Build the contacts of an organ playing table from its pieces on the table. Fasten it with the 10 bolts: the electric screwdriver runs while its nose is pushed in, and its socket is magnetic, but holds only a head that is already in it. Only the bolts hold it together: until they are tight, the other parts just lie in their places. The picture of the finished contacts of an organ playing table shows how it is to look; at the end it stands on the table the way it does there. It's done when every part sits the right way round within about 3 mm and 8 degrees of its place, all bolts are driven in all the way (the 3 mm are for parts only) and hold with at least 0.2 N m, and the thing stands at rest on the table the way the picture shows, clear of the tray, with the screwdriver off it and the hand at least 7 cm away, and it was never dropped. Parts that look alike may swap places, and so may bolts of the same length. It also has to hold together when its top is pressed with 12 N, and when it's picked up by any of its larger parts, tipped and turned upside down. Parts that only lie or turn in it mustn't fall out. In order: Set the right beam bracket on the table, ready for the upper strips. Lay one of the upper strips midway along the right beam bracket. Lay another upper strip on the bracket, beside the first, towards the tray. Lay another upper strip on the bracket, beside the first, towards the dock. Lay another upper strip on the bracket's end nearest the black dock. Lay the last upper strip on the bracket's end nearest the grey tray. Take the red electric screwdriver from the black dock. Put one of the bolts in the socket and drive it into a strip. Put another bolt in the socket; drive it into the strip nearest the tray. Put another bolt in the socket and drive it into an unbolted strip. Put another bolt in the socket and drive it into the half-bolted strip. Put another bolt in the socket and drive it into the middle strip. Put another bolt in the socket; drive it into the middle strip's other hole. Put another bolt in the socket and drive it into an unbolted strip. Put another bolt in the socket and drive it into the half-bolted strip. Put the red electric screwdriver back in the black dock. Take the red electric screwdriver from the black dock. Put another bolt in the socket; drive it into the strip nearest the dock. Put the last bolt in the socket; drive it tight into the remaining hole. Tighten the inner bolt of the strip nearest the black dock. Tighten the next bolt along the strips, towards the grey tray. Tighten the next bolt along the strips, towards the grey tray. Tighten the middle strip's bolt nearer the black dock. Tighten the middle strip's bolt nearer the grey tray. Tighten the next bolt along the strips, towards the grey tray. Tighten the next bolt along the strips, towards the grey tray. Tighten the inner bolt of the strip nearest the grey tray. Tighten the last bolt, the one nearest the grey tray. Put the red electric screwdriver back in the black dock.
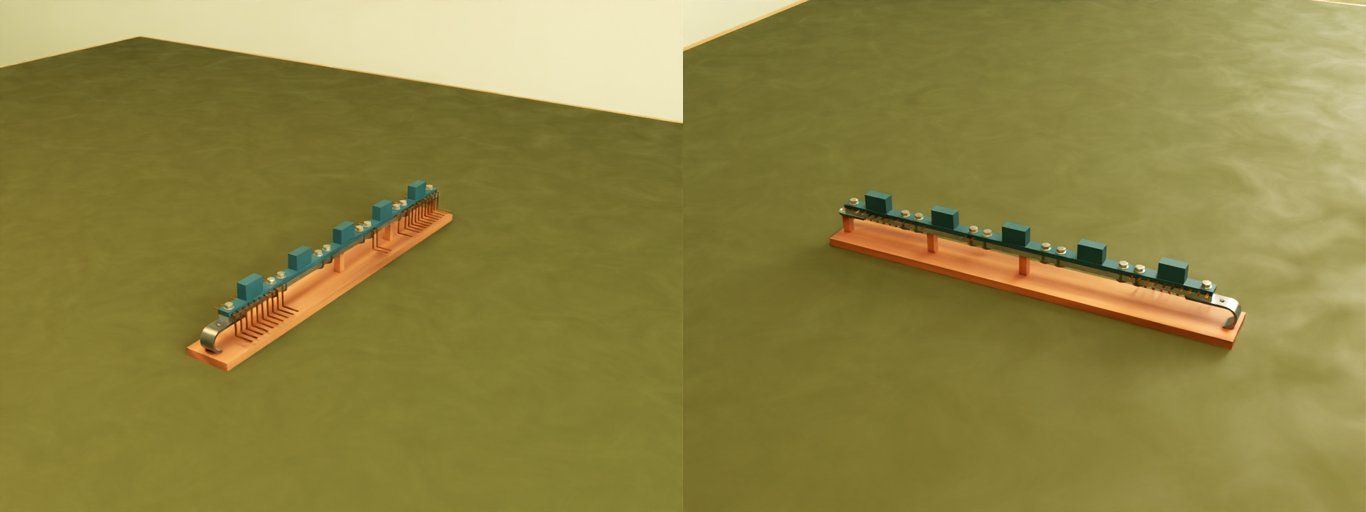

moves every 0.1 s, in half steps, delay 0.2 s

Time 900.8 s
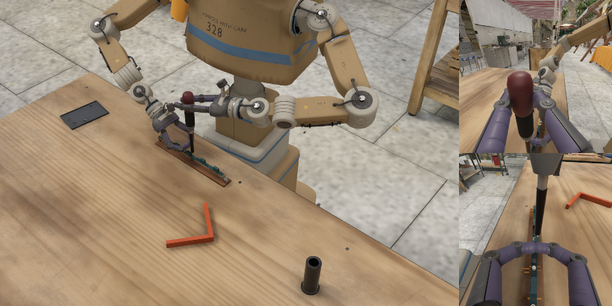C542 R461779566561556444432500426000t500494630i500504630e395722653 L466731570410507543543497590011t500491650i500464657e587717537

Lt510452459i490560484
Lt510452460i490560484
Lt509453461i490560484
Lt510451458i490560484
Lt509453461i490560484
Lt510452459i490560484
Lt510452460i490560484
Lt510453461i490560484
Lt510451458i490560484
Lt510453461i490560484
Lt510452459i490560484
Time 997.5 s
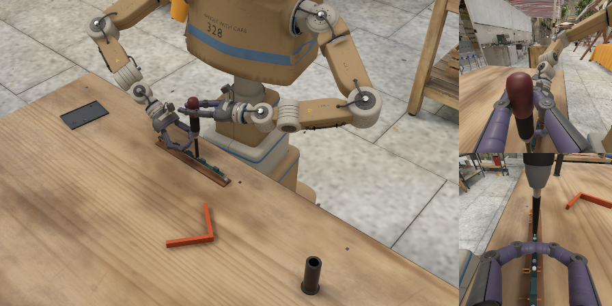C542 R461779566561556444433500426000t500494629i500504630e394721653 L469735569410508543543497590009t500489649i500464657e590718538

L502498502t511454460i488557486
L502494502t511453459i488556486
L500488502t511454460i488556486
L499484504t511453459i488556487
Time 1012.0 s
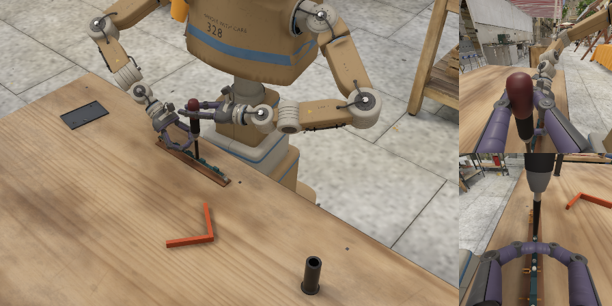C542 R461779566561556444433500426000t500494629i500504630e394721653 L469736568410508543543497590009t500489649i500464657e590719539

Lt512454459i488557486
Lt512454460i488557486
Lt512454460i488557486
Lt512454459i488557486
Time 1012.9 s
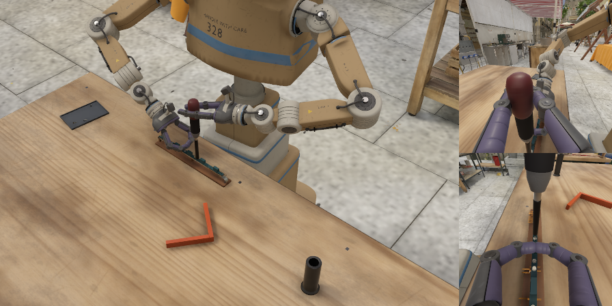C542 R461779566561556444433500426000t500494629i500504630e394721653 L469736568410508543543497590009t500489649i500463657e590719539

Lt512454459i488556487
L501504504t512454460i488556487
L501506504t512454460i488557487
L500506502t512454459i488557486e495498497
Lt512454460i488557486
Lt512454460i488558486
L500504502t512454459i488557486
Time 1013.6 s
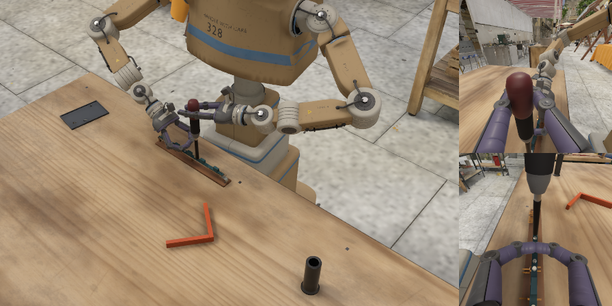C542 R461779566561556444433500426000t500494629i500504630e394721653 L469737568410508543543497590009t500488649i500463657e590719538

Lt512454460i488556486
Lt512454460i488556486
Lt512454460i488556487
Lt512454459i488556487
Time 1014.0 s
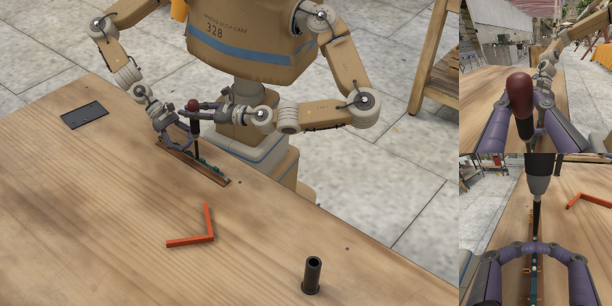C542 R461779566561556444433500426000t500494629i500504630e394721653 L469737568410508543543497590008t500489649i500464657e590719538

Lt512454460i488556487
Lt512454460i488557487
Lt512454459i488558486
Lt512454460i488558486
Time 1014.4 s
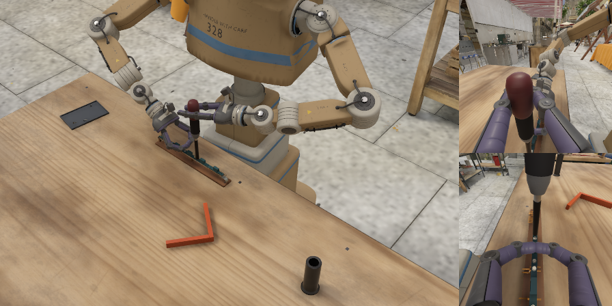C542 R461779566561556444433500426000t500494629i500504630e394721653 L469737568410508543543497590010t500489649i500462657e590719538

Lt512454460i488558486
Lt512454459i488557486
Lt512454460i488557486
Lt512454460i488557486
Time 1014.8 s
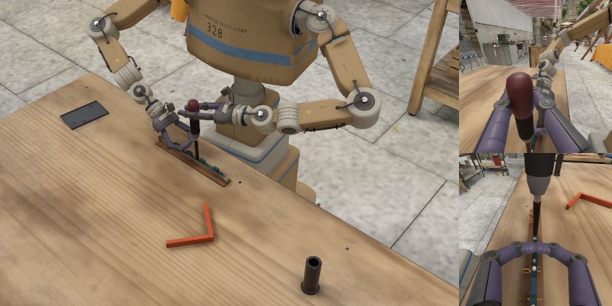C542 R461779566561556444433500426000t500494629i500504630e394721653 L469737568410508543543497590009t500489649i500463657e590719538

Lt512454459i488557486
Lt512454460i488557486
Lt512454460i488557486
Lt512454459i488557486
Lt512454460i488557486
Lt512454460i488557486
Lt512454459i488557486
Lt512454460i488556486
Lt512454460i488556487
Lt512454459i488556487
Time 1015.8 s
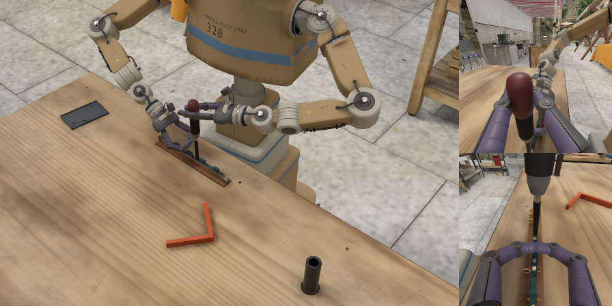C542 R461779566561556444433500426000t500494629i500504630e394721653 L469737568410508543543497590008t500489649i500464657e590719538

L502502502t512454460i488556487
L507500496503500503500t512454460i488557487
L516498490508500509500t512454459i488557487
L528498480516500517500t512454460i488558486
L540500467521500524500t512454460i488558486
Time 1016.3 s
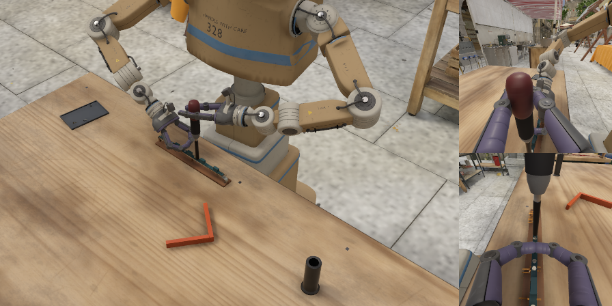C542 R461779566561556444433500426000t500494629i500504630e394721653 L470737568410506543543497590010t500489649i500462657e590719539

L547506459526500527500t512454459i488558486
L547510461527500529500t512454460i488557486
L543512464524500528500t512454460i488557486
L538514467522500526500t512454459i488557486
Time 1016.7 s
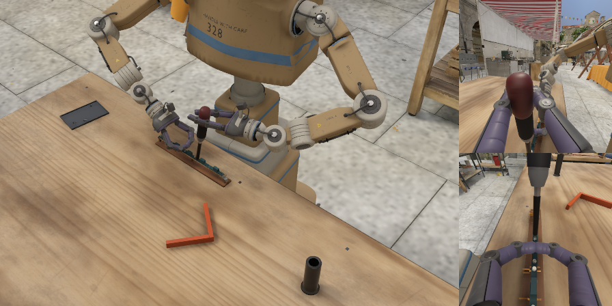C542 R461779566561556444433500426000t500494629i500504630e394721653 L478736560411484542544490589008t500489649i500464657e596723543

L524504480t512454460i488557486
L506486499503500503500t512454460i488557486
L483470518492500490500t512454459i488557486
L464462534481500479500t512454460i488557486
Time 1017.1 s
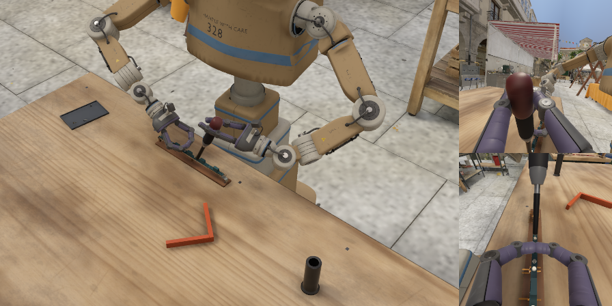C542 R461779566561556444433500426000t500494629i500504630e394721653 L485737554414467539545485588008t500489649i500464657e597731548

L453464547474500473500t512454460i488557486e489448466
L449468550473500471500t512454459i488557486
L449474550473500471500t512454460i488557486
L451482549473500471500t512454460i488557486
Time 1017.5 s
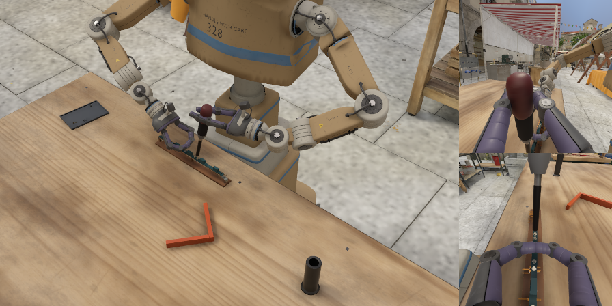C542 R461779566561556444433500426000t500494629i500504630e394721653 L477732561411485542544490589009t500489649i500464657e597724543

L466488534479500478500t512454459i488557486
L487492515t512454460i488557486
Lt512454460i488557486
L503496503498500500500t512454459i488557486
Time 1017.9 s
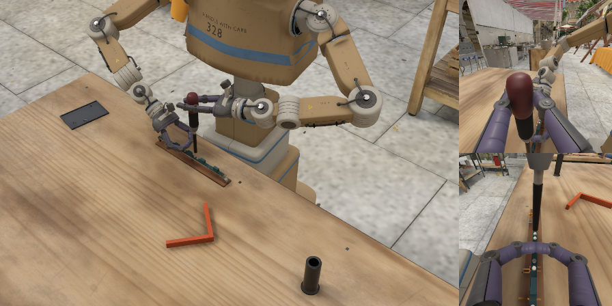C542 R461779566562556444433500426000t500494629i500504630e394721653 L468730569410507543542496590008t500489649i500464657e590717538

Lt512454460i488557486
Lt512454460i488557486
Lt512454459i488556486
Lt512454460i488556486
Lt512454460i488556486
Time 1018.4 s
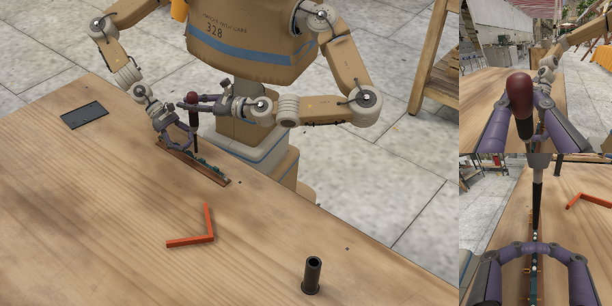C542 R461779566561556444433500426000t500494629i500504630e394721653 L468730569410507543542497590009t500488649i500463657e590717538

Lt512454459i488556487
Lt512454460i488555487
Lt512454460i488555487
Lt512454459i488557487
L500496502t512454461i488557487
Lt512454460i488557487
Lt512454459i488557486
Lt512455461i488558486
Lt511456463i488558486
Lt511457463i488557486
Lt511456463i488557486
Lt512456462i488557486
Lt512456462i488557486
Lt511456463i488557486
Lt512456463i488557486
Lt512456463i488556487
Lt512456462i488556487
Lt511456463i488556487
Lt512456462i488557487
Lt512456463i488557486
Lt512456462i488558486
Lt512456462i488558486
Lt512456463i488557486
Lt512456462i488557486
Lt512456462i488557486
Lt512456463i488557486
Lt512456463i488557486
Lt512456462i488557486
Lt512456463i488557486
Lt512456462i488557486
Lt512456463i488557486
Lt512456462i488557486
Lt512456463i488557486
Lt512456462i488557486
Lt512456463i488557487
Lt512456462i488556487
Lt512456463i488557487
Lt512456462i488558486
Lt512456463i488558486
Lt512456462i488559486
Lt512456463i488558486
Lt512456462i488557486
Lt512456463i488558486
Lt512456462i488558486
Lt512456463i488558486
Lt512456462i488558486
Lt512456463i488558486
Lt512456462i488558486
Lt512456463i488558486
Lt512456462i488558486
Lt512456463i488558486
Lt512456462i488558486
Lt512456463i488558486
Lt512456462i488558486
Lt512456463i488558485
Lt512456462i488558485
Lt512456463i488558485
Lt512456462i488557486
Lt512456463i488556486
Lt512456462i488556486
Lt512456463i488557486
Lt512456462i488557486
Lt512456463i488557486
Lt512456462i488556486
Lt512456463i488556486
Lt512456462i488556487
Lt512456463i488556487
Lt512456462i488556487
R492490510498498502500t500500499i500499499 L500490502t512456463i488557487
R481482518495496507500t500495500i500505500 L500484502t512456462i488558487
R465478526490488519500t500491501i500510501e477464517 L500474502t512456463i488558486
R448478534480478533500t500492501i500510501 L500468502t512456462i488558486
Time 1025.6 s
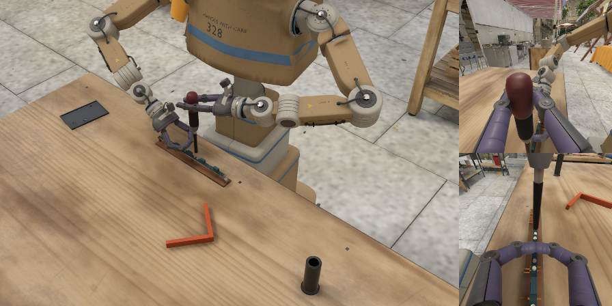C542 R461779566561556444433500426000t500494629i500504630e394720653 L468730569410507543542497590010t500488648i500462657e590717537

R434482537471464547500 L502470502t512456463i488559486
R430490537467454558500t500498500 L502476502t512456462i488558486
R430492535464446563500e480436510 L500484502t512456463i488557486
R430494535466442562500 Lt512456462i488557486
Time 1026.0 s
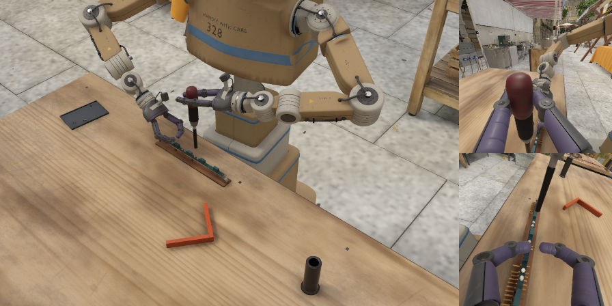C542 R451774572557562445447476418012t500485630i500514630e388711659 L468725569410507543543497590008t500488649i500464657e590714537

R430494535468440562500 Lt512456463i488557486
R430492535470438562500 Lt512456462i488557486
R432494535473436557500 Lt512456463i488557486
R430494535475434554500 Lt512456462i488557486
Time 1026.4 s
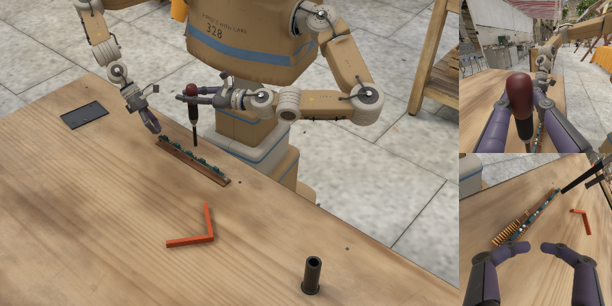C542 R438771579548572449501442418014t500485630i500515630e384699662 L468723569410507543542497590008t500488648i500463657e590714536

R432494535476432552500e500450502 Lt512456463i488557486
R430492535478428552500 Lt512456462i488557486
R431492533480428551500 Lt512456463i488557486
R432494535482426549500e500476502 Lt512456462i488557486
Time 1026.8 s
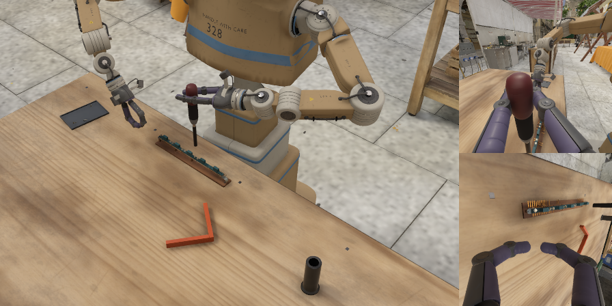C542 R426770586540580455558440445014t500485630i500515630e383689665 L468723569410507543542497590008t500488648i500463657e590714536

R432494535485422546500e500486502 Lt512456463i488557486e497496497
R432494535487420544500e502488500 Lt512456462i488557486
R432498535491420543500 Lt512456463i488557486
R433492533492422540500e503488493 Lt512456462i488557486
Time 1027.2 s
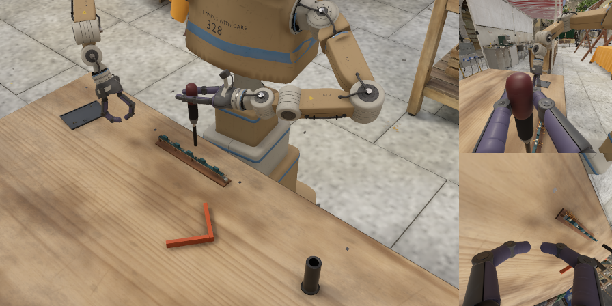C542 R413769595533587463593463495014t500485630i500515630e383682667 L468723569410507543542497590008t500488648i500463657e590712537

R434494535496418538500 Lt512456463i488557486
R432496535497416535500e503494487 Lt512456462i488557486
R431496533499414533500e505498485 Lt512456463i488557486
R434494535502416530500 Lt512456462i488557486
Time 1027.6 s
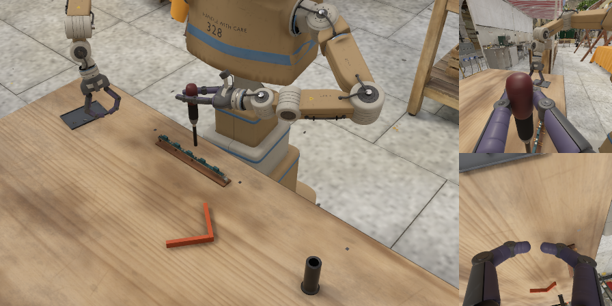C542 R399770605525593474586490550014t500485630i500515630e383680667 L468723569410507543542497590008t500488648i500464657e590713536

R434494535506416527500e506496480 Lt512456463i488557486
R433494533507416525500e504506481 Lt512456462i488557486
R439502531508422521500 Lt512456463i488556487
R446506526510434516500 Lt512456462i488556487
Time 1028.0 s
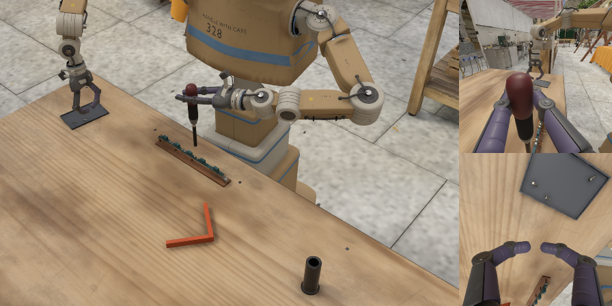C542 R383770614516598488542504591014t500485630i500515630e384679666 L468723569410507543542497590008t500488648i500464657e590714536

R459520521507456513500e502518481 Lt512456463i488556487
R473532516504478507500 Lt512456462i488557487
R481544514 Lt512456463i488557487
R484546510500498502500 Lt512456462i488557486
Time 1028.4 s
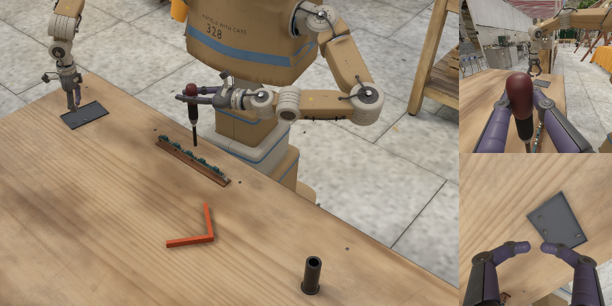C542 R369772620508600500496501600014t500485630i500515630e384680663 L468723569410507543542497590009t500488648i500463657e590714536

R487544507e500542490 Lt512456463i488558486
R489540506 Lt512456462i488558486
R491532508 Lt512456463i488557486
R495518505 Lt512456462i488557486
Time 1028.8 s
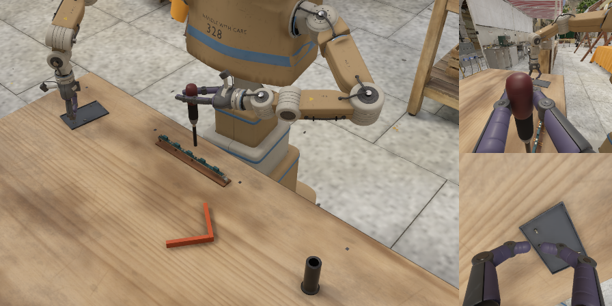C542 R365782622507600501492499600014t500485630i500515630e384687661 L468723569410508543542497590008t500488649i500464657e590714536

R499508504 Lt512456463i488557486
Lt512456462i488556486
Lt512456463i488556486
Lt512456462i488556487
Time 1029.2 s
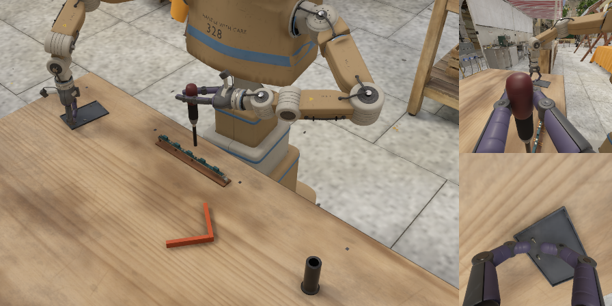C542 R363788623506600501492500600014t500485630i500515630e384691661 L468723569410508543542497590008t500488648i500464657e590714536

Lt512456463i487556487
Lt512456462i487556487
Lt512456463i487557487
Lt512456462i487558486
Lt512456463i487558486
Lt512456462i488558486
Lt512456463i488557486
Lt512456462i488557486
Lt512456463i488557486
Lt512456462i488557486
Lt512456463i487557486
Lt512456462i487556486
Lt512456463i487556486
Lt512456462i487556487
Lt512456463i487556487
Lt512456462i487555487
Lt512456463i487557487
Lt512456462i487557487
Lt512456463i487557487
Lt512456462i487558486
Lt512456463i487558486
Lt512456462i487558486
Lt512456463i487557486
Lt512456462i487557486
Lt512456463i487557486
Lt512456462i487557486
Lt512456463i487556486
Lt512456462i487556487
Lt512456463i487556487
Lt512456462i487556487
Lt512456463i487557487
Lt512456462i487557487
Lt512456463i487558486
Lt512456462i487558486
Lt512456463i487558486
Lt512456462i487557486
Lt512456463i487557486
Lt512456462i487557486
Lt512456463i487557486
Lt512456462i487556486
Lt512456463i487556487
Lt512456462i487556487
R502498500 Lt512456463i487556487
R500500500 Lt512456462i487557487
R498502500 Lt512456463i487557487
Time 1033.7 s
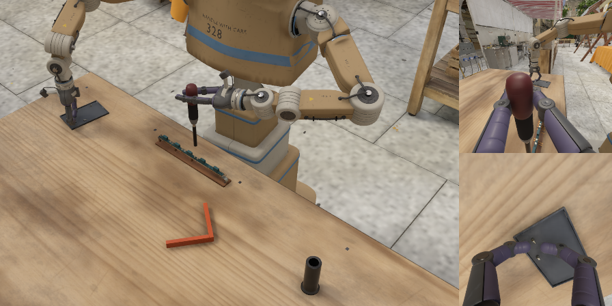C542 R363788623506600501492500600014t500485630i500515630e384691661 L468723569410507543542497590009t500488648i500463657e590714536

R498504500 Lt512456462i487558486
R500506500 Lt512456463i487558486
R502504500 Lt512456462i487558486
R502504502 Lt512456463i487557486
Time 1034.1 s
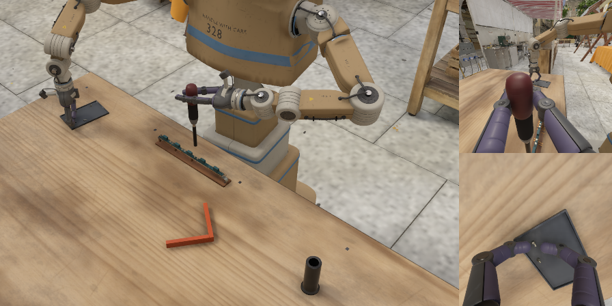C542 R362789623506600501492500600014t500485630i500515630e384692660 L468723569410507543542497590009t500488648i500463657e590714536

R502504502 Lt512456462i487557486
R503504503 Lt512456463i487557486
R502504502 Lt512456462i487557486
R502504502 Lt512456463i487556486
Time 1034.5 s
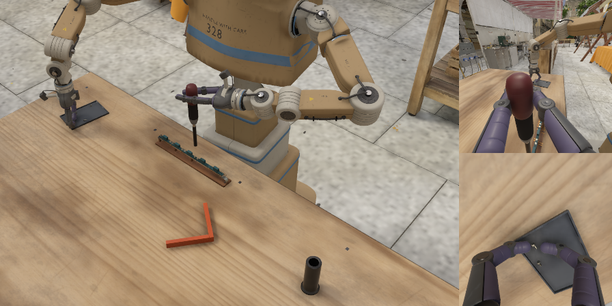C542 R362790623506600501492500600014t500485630i500515630e385693659 L468723569410507543542497590008t500488648i500464657e590714536

R502504502 Lt512456462i487556487
R502496502 Lt512456463i487556487
Ri500500501 Lt512456462i487556487
Lt512456463i487557487
Lt512456462i487557487
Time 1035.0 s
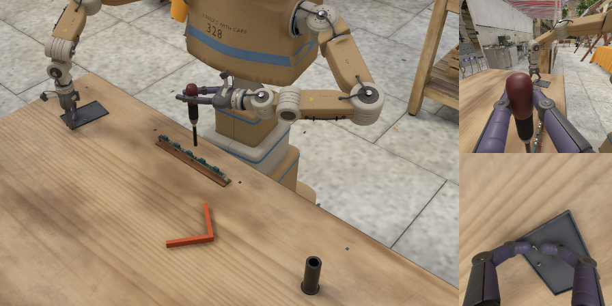C542 R362791623506600501492500600014t500485629i500515630e385694659 L468723569410507543542497590009t500488648i500463657e590714536

Lt512456463i487558486
Lt512456462i487558486
Rt500505500i500495500 Lt512456463i487558486
Lt512456462i487557486
Ri500495500 Lt512456463i487557486
Rt500503500i500495500 Lt512456462i487557486
Rt500503500i500495500 Lt512456463i487557486
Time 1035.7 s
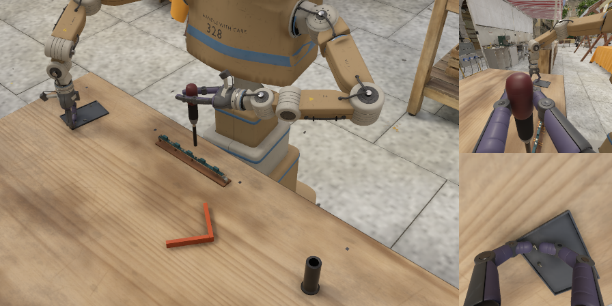C542 R362791623506600501492500600007t500488630i500512631e385694659 L468723569410507543542497590008t500488649i500464657e590714536

Rt500501500i500499500 Lt512456462i487556486
Rt500500499i500498498 Lt512456463i487556487
Rt500501498i500496497 Lt512456462i487556487
Lt512456463i487556487
